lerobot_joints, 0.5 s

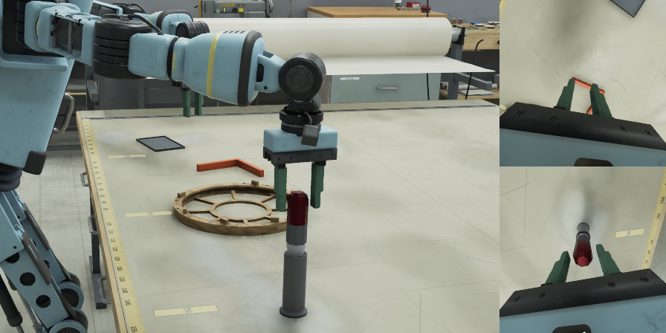R joints 105 74 -90 48 -88 85 -120, 431 -722 199, 0 0 -100, -100 -8 0, 50. L joints 90 46 -81 114 76 -91 7, 429 195 152, 0 -1 -100, 87 49 0, 30. Torso joints 463. Base. Camera 29 -1913 620, 25 93 -28, 97 -25 2
{"right_j1.pos": 104.5, "right_j2.pos": 73.6, "right_j3.pos": -90.5, "right_j4.pos": 48.3, "right_j5.pos": -87.7, "right_j6.pos": 85.0, "right_j7.pos": -120.1, "right_grip.pos": 45, "left_j1.pos": 89.8, "left_j2.pos": 45.5, "left_j3.pos": -80.6, "left_j4.pos": 114.2, "left_j5.pos": 75.9, "left_j6.pos": -91.2, "left_j7.pos": 6.8, "left_grip.pos": 27, "t1.pos": 462.9, "forward.pos": 0.0, "left.pos": 0.0, "turn_left.pos": 0.0}

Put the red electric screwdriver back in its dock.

{"right_j1.pos": 112.0, "right_j2.pos": 73.6, "right_j3.pos": -87.9, "right_j4.pos": 48.4, "right_j5.pos": -92.7, "right_j6.pos": 93.8, "right_j7.pos": -120.0, "right_grip.pos": 45, "left_j1.pos": 89.8, "left_j2.pos": 45.5, "left_j3.pos": -80.6, "left_j4.pos": 114.2, "left_j5.pos": 76.0, "left_j6.pos": -91.2, "left_j7.pos": 6.8, "left_grip.pos": 27, "t1.pos": 462.9, "forward.pos": 0.0, "left.pos": 0.0, "turn_left.pos": 0.0}
